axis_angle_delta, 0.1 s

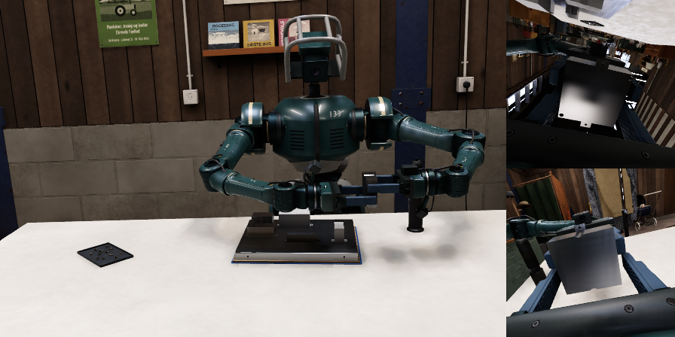R 551 108 921, 0 100 0, 100 0 0, 88. L 550 112 948, 0 -100 0, 100 0 0, 74. Base. Camera 1829 -71 1279, -97 -8 -21, -7 100 -5

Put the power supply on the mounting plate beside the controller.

right position: 0.0 0.0 0.1; rotation: -0.48 -0.88 0.05 0.4; gripper: 6.1
left position: 0.0 0.0 0.1; rotation: -0.99 -0.16 0.05 0.1; gripper: 6.1
base: 0.0 0.0 0.0
